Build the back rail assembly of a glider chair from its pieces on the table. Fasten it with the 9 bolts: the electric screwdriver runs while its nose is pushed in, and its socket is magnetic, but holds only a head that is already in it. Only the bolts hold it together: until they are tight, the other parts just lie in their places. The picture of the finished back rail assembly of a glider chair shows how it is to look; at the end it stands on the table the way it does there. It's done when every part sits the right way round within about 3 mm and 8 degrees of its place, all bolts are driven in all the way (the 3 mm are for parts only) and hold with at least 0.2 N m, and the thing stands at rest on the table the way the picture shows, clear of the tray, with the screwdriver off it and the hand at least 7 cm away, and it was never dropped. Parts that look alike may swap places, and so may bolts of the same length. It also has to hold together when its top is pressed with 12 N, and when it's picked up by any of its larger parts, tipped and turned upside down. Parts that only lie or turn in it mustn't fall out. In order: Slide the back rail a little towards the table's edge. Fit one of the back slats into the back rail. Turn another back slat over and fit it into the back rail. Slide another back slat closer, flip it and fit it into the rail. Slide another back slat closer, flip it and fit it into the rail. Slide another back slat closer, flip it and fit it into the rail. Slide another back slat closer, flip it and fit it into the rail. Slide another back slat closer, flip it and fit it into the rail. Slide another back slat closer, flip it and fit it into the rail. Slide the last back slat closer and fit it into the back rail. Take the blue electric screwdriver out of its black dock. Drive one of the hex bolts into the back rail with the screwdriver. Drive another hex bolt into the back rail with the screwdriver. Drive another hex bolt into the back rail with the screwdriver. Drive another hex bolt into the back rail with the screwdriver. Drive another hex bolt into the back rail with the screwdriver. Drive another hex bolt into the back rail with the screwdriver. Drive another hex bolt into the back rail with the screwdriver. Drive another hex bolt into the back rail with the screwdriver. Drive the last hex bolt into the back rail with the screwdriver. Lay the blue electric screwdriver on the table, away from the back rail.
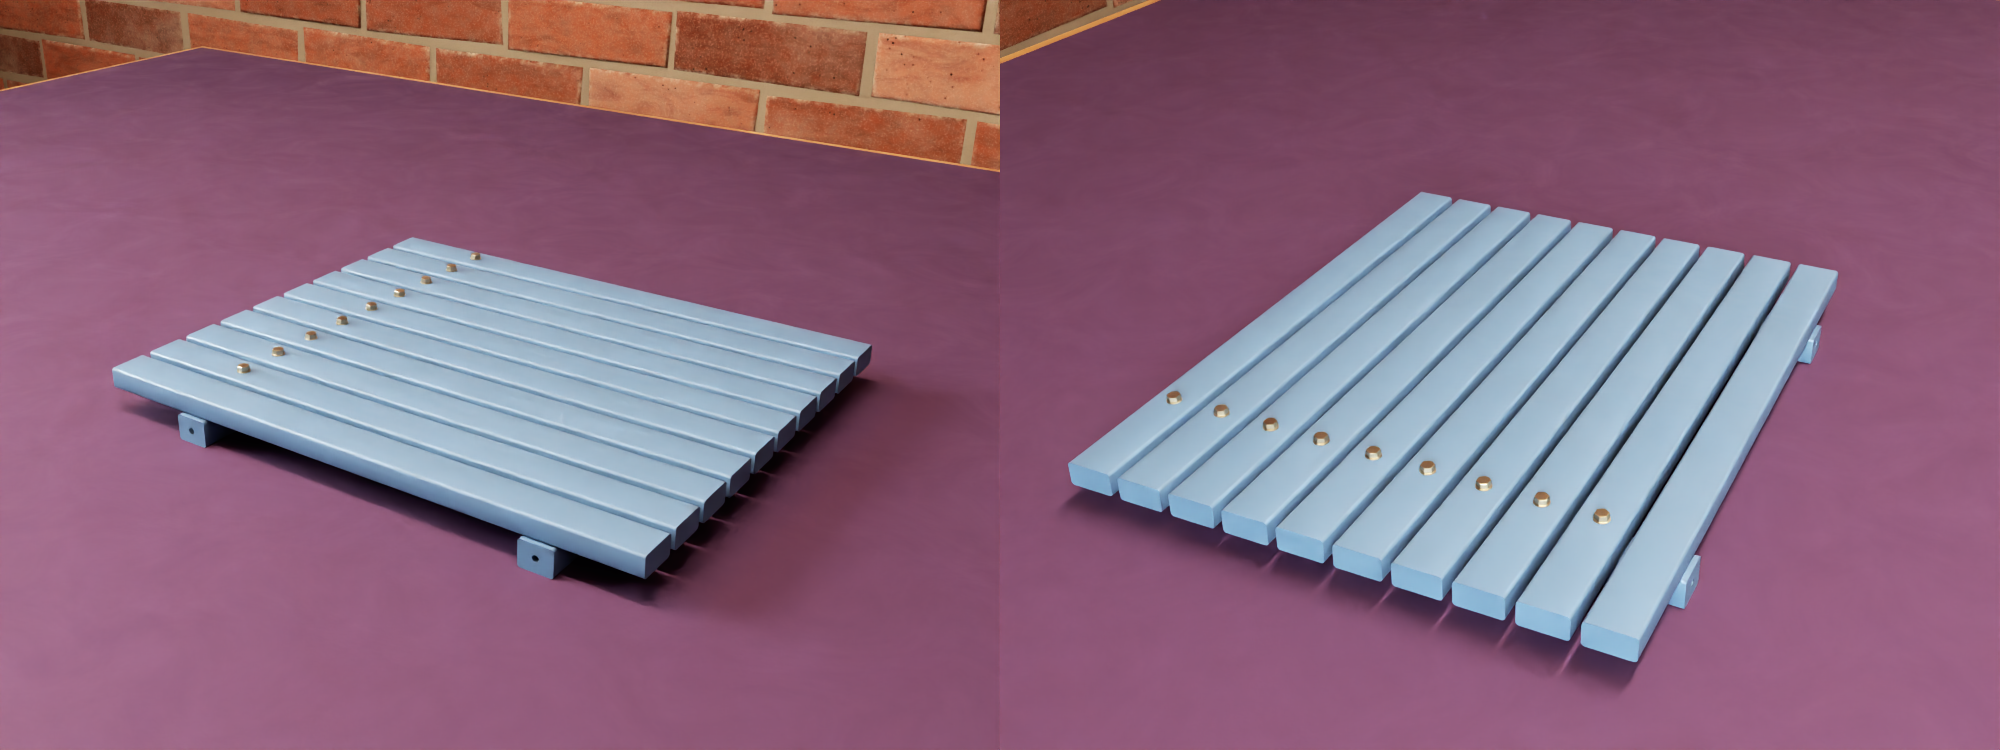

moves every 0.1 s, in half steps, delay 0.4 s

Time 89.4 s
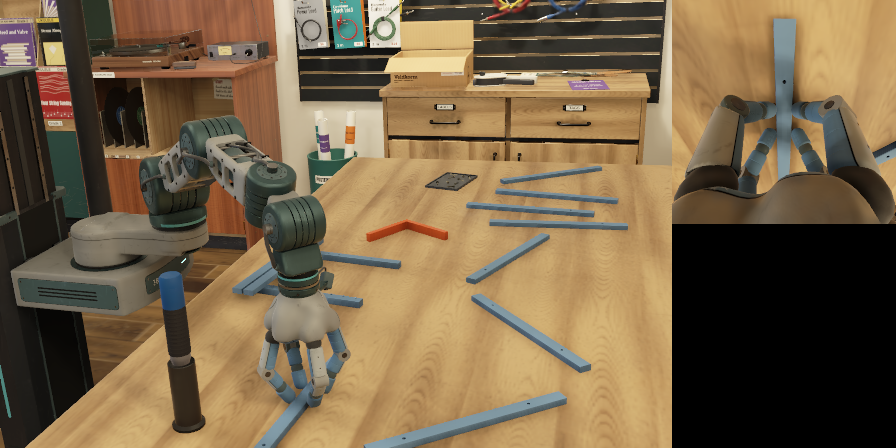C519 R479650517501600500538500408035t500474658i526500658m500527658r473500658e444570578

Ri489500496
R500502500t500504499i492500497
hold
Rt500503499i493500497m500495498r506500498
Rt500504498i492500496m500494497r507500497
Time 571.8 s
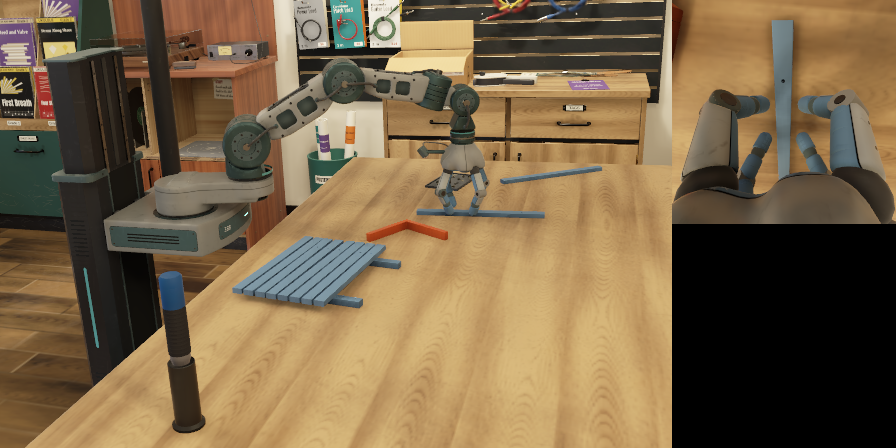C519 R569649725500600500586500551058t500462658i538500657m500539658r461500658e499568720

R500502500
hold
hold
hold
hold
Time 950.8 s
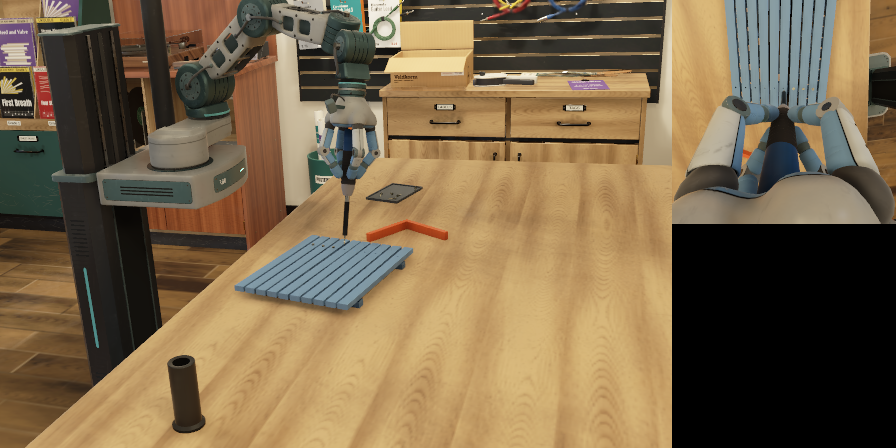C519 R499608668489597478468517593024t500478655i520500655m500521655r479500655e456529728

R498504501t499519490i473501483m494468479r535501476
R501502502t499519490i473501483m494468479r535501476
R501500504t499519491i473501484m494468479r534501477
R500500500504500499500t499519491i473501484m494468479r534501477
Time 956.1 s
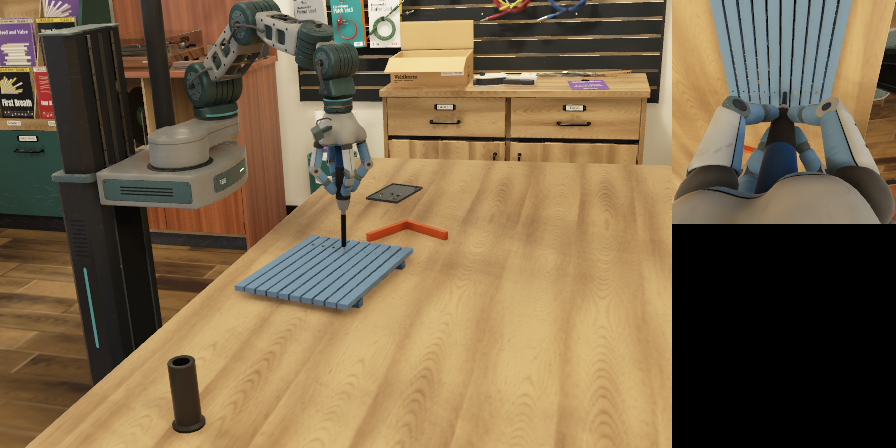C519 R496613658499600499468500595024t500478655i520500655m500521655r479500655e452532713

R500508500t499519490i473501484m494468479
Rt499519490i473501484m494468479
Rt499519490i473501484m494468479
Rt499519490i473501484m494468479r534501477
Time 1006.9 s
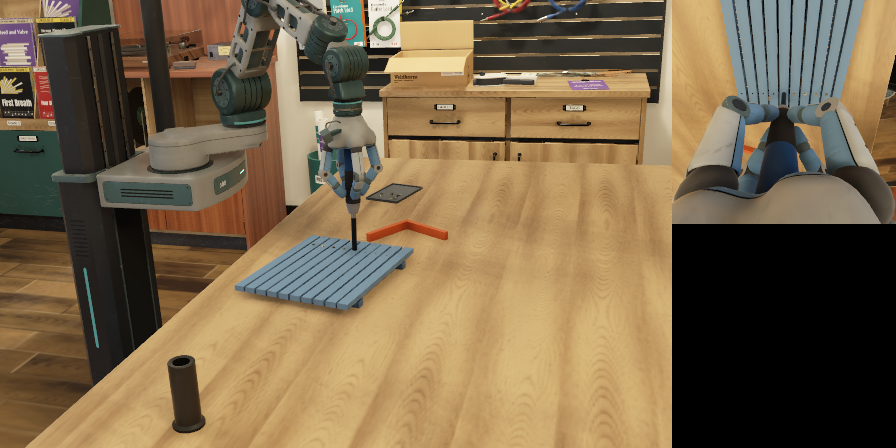C519 R501615655500600499470501595024t500478655i519500655m500521655r479500655e460516706

Rt499520489i474499484m494468479r532499479
R501508502t499520489i474499484m494468479r532499479
Rt499520489i474499484m494468479r532499479
R500506500t499520489i474499484m494468479r532499479
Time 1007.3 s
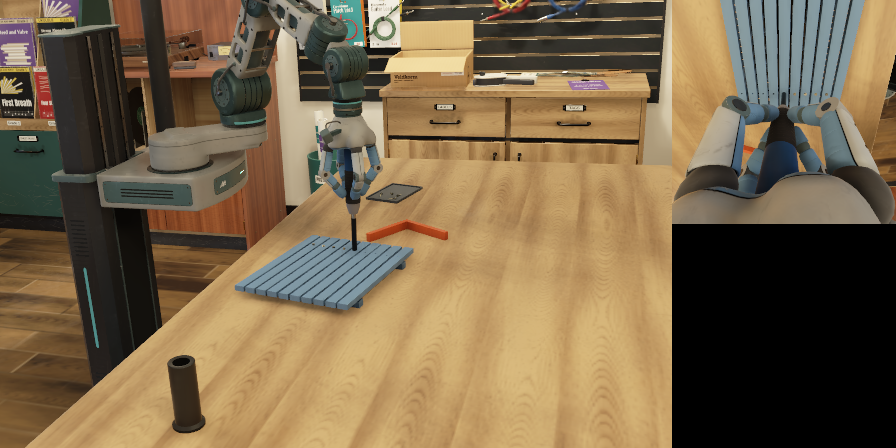C519 R501615655500600499470501595024t500478655i519500655m500521655r479500655e460516706

Rt499520489i474499484m494468479r531499480
Rt499520489i474499484m494468479r531499480
Rt499520489i474499484m494468479r531499480
Rt499520489i474499484m494468479r532499479
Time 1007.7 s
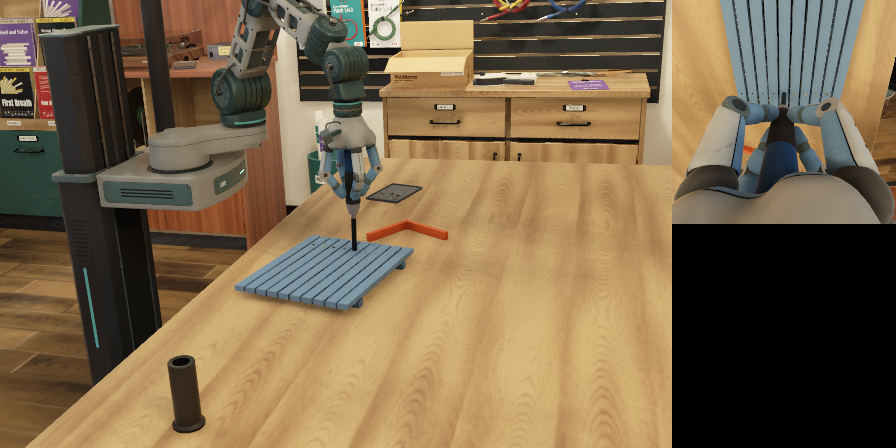C519 R501615655500600499470501595024t500478655i519500655m500521655r479500655e461516706

Rt499520489i474499484m494468479r532499479e497466463
Rt499520489i474499484m494468479r532499480
R497508497t499520489i474499484m494468479r532499479
R502506512494500502500t499520489i474499484m494468479r532499479
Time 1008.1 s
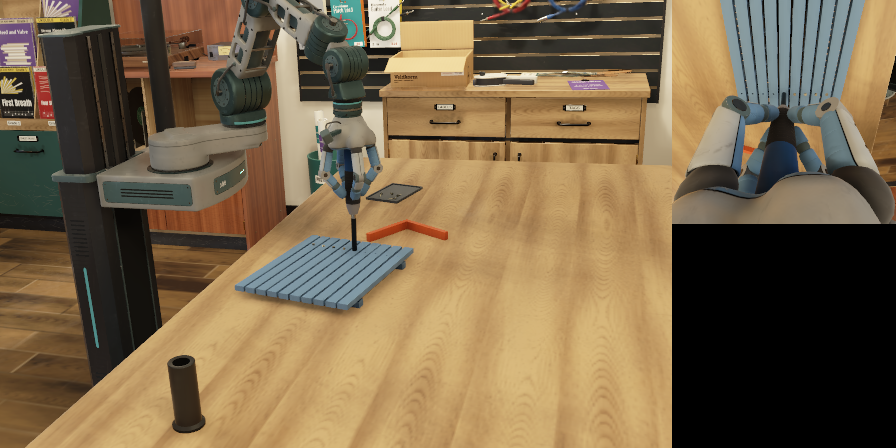C519 R500615655500600499470501595024t500478655i519500655m500521655r479500655e460516706

R509506533480500504500t499521489i474499484m494468479r531499480
R511508541471500507500t499520489i474499484m494468479r532499479
R510508543468500510500t499520489i474499484m494468479r532499478
R509506535473500509500t499520489i474499484m494468479r533499478
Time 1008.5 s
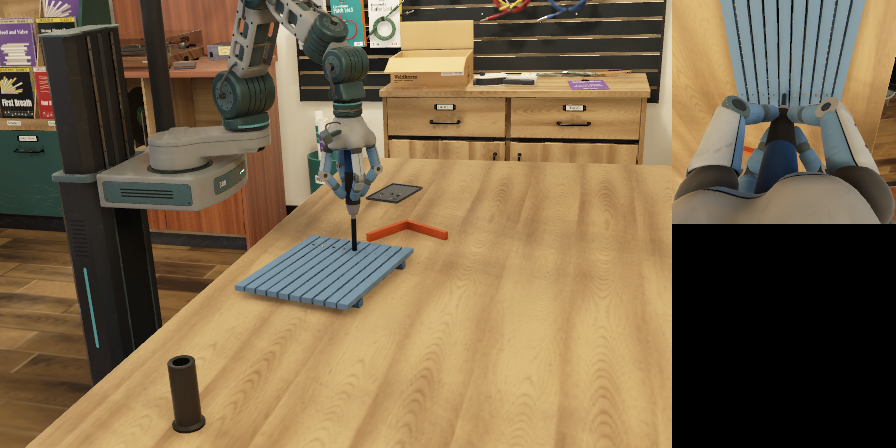C519 R500615655499600498470502596024t500478655i519500655m500521655r479500655e460511702

R507504523481500506500t499520489i474499484m494468479r532499479
R504502513489500504500t499520489i474499484m494468479r532499479
R503500510494500502500t499521489i474499484m494468479r532499479
R504498507496500501500t499521489i474499484m494468479r532499479
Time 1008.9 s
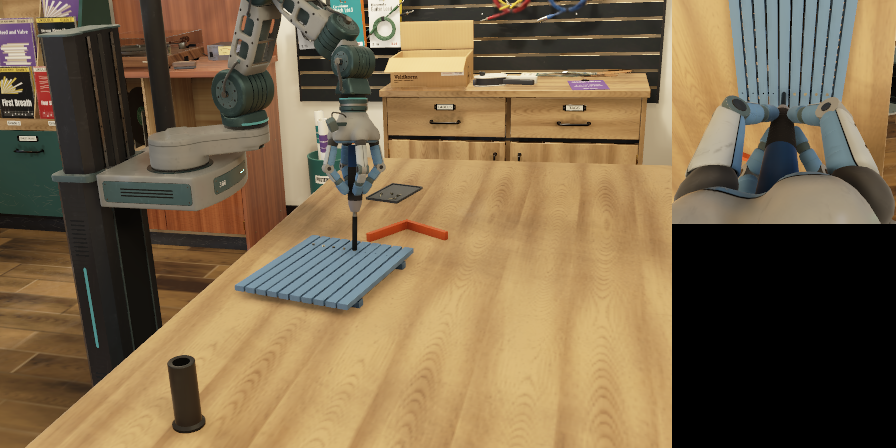C519 R502615662495597478470519593024t500478655i519500655m500521655r479500655e460510713

R503494503t499521489i474499484m494468479r532499479
R503490501t499521489i474499484m494468479r533499478
R501488502t499521489i474499484m494468479r533499478
R501480502t499521489i474499484m494468479r533499478
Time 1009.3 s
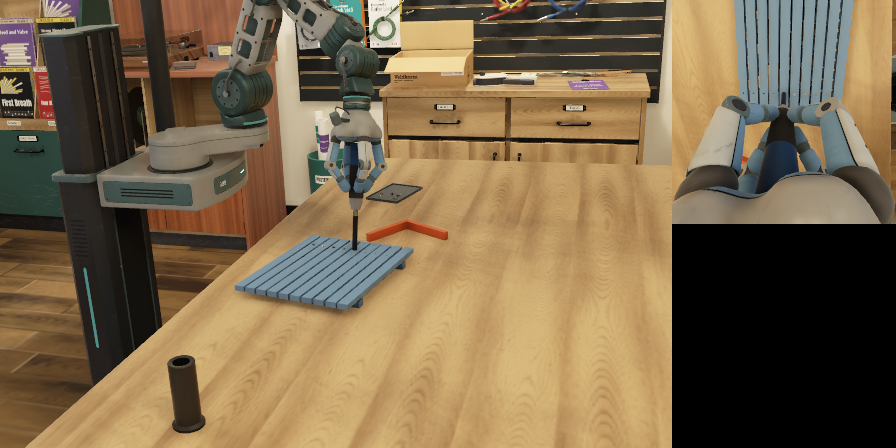C519 R503615665493595471469525592024t500478655i519500655m500521655r479500655e461511718

R503472501t499521489i474499484m494468480r533499478
R502470508500500500500t499521489i474499484m494468480r533499478
R501480515t499521489i474499484m494468479r533499478
R504482526502500499500t499521489i474499484m494468479r533499478
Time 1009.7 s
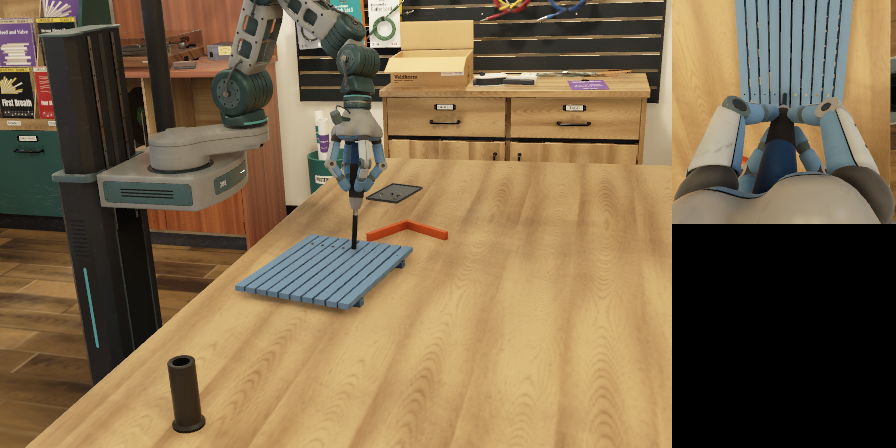C519 R503614665492595471469526592025t500477655i519500655m500521655r479500655e461511718

R505480536504500499500t499521489i474499484m494468479r533499478
R507474548504500501500t499521489i474499484m494468479r533499478
R509472560504500501500t499521489i474499484m494468479r533499478
R514470575506500498500t499521489i474499484m494468479r533499478
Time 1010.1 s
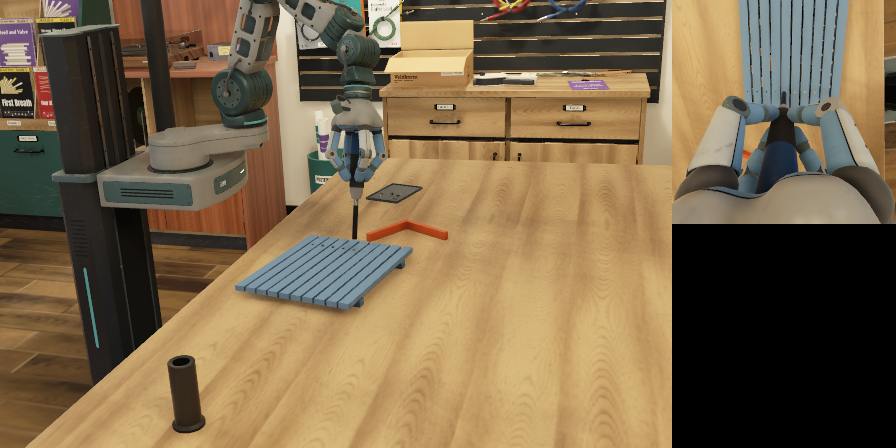C519 R503609667493595471469526592025t500478655i519500655m500521655r479500655e459509720

R516470587508500498500t499521489i474499484m494468479r533499478
R516474594508498499500t499521489i474499484m494468479r533499478
R516480596508498499500t499521489i474499484m494468479r533499478
R516484596508500499500t499521489i474499484m494468479r533499478e487502538
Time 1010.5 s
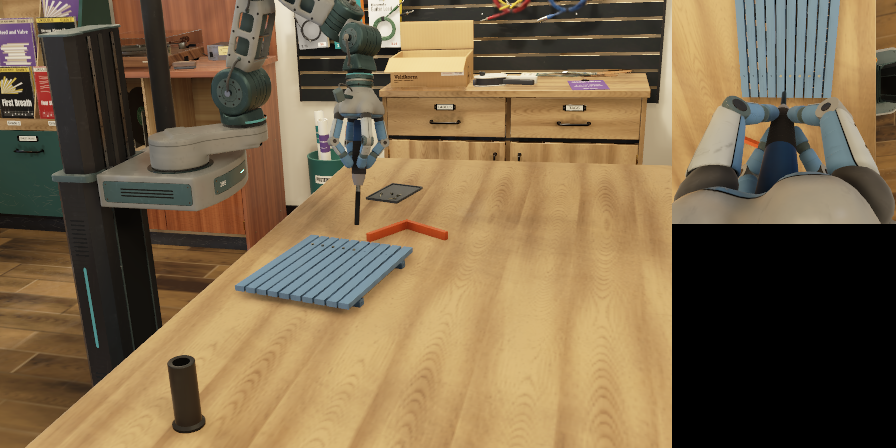C519 R505604678493596474469523592025t500478655i519500655m500521655r479500655e456508726

R517488598508500499500t499521489i474499484m494468479r533499478
R517494599510498499500t499521489i474499484m494468479r533499478
R519496597510498497500t499521489i474499484m494468479r533499478
R516498596508500498500t499521488i474499484m494468479r533499478
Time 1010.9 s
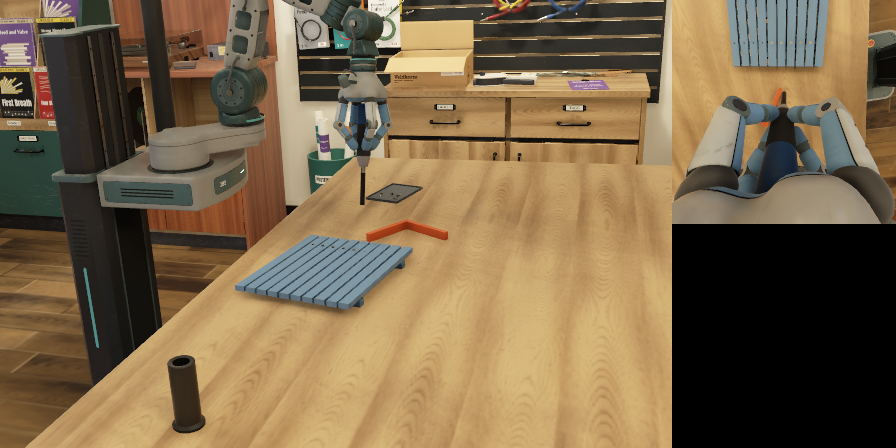C519 R509599698495598479469518593025t500478655i519500655m500521655r479500655e451507733

R517502599508500499500t499521488i474499484m494468479r533499478
R517506599510498499500t499521488i474499484m494468479r533499478
R519508597510498497500t499521489i474499484m494468479r533499478
R516512596510498497500t499521489i474499484m494468479r533499478
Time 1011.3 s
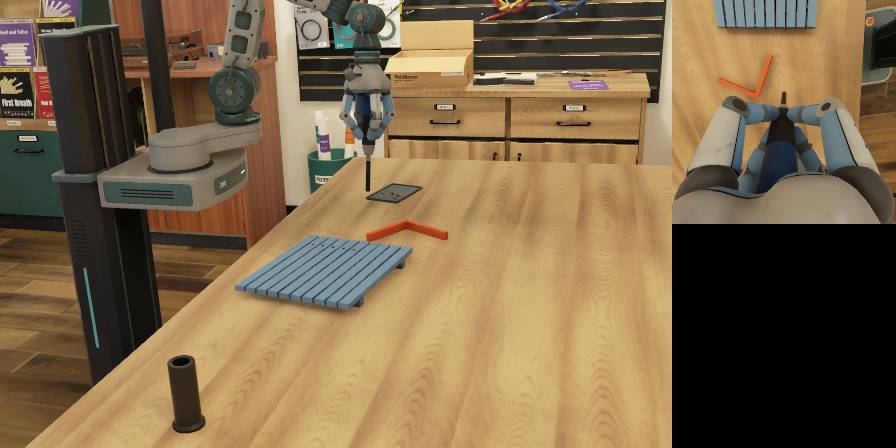C519 R513598719496599485468513594025t500478655i519500655m500521655r479500655e450508740

R519516597510498497500t499521489i474499484m494468479r533499478e514510531
R519520593510500497500t499521489i474499484m494468479r533499478
R516522589508500498500t499521489i474499484m494468479r533499478
R513526580508500498500t499521489i474499484m494468479r533499478
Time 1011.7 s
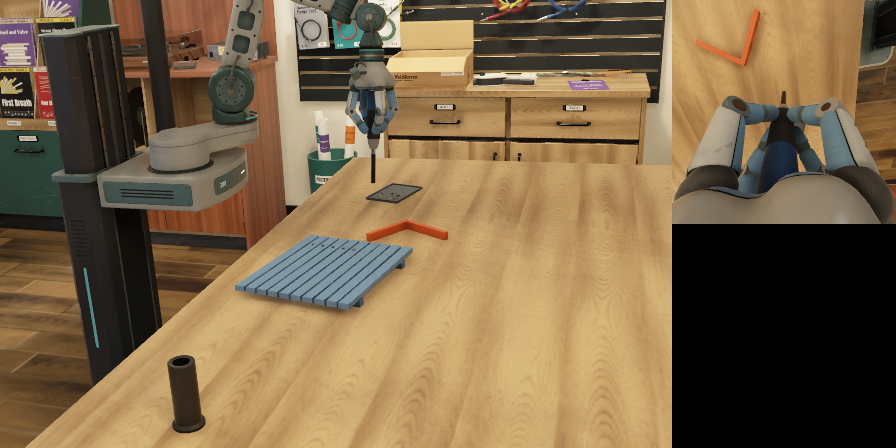C519 R516600740497599490468508594024t500478655i519500655m500521655r479500655e451508746

R510528568508498498500t499521489i474499484m494468479r533499478
R510524556506498498500t499521489i474499484m494468479r533499478
R508522544504500499500t499521489i474499484m494468479r533499478
R507518534504500499500t499521489i474499484m494468479r533499478
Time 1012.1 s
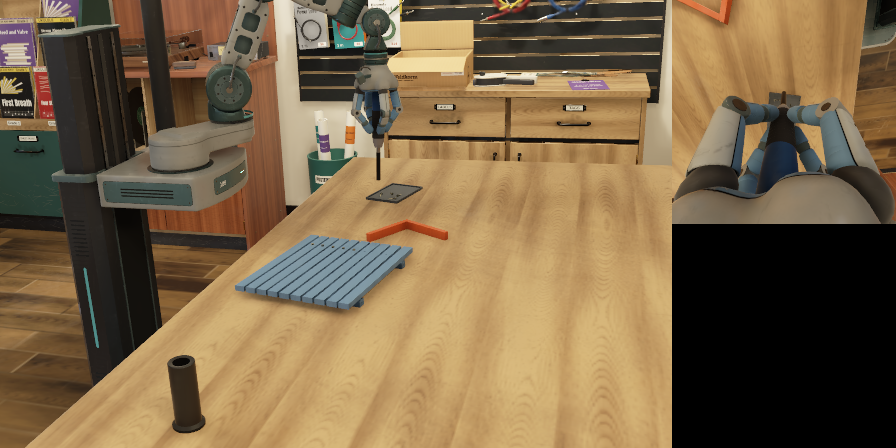C519 R520605759498600495467504594024t500478655i519500655m500521655r479500655e455511752

R504512526t499521489i474499484m494468479r533499478
R504508518504500499500t499521489i474499484m494468479r533499478
R502508514t499521489i474499484m494468479r533499478
R502504508t499521489i475499484m494468479r533499478
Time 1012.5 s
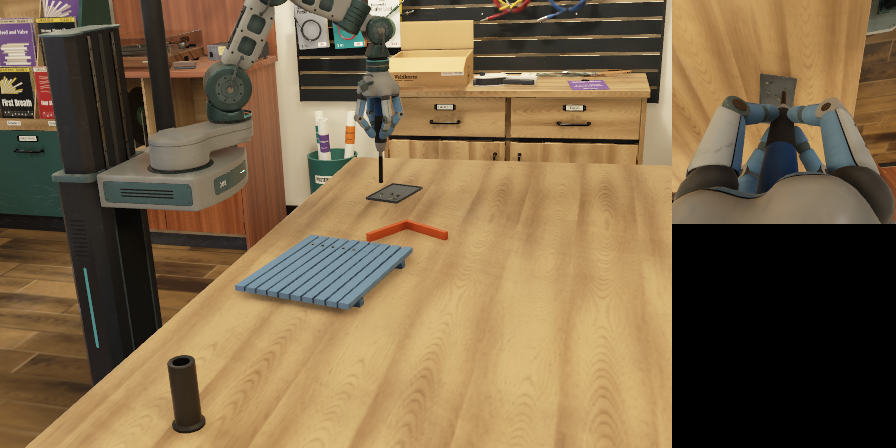C519 R522611771499600499467501594024t500478655i519500655m500521655r479500655e459514756

R502500506t499521489i475499484m494468479r533499478
R501500502t499521489i475499484m494468479r533499478
Rt499521489i475499485m494468479r533499478
Rt499521489i475499485m494468479r533499478
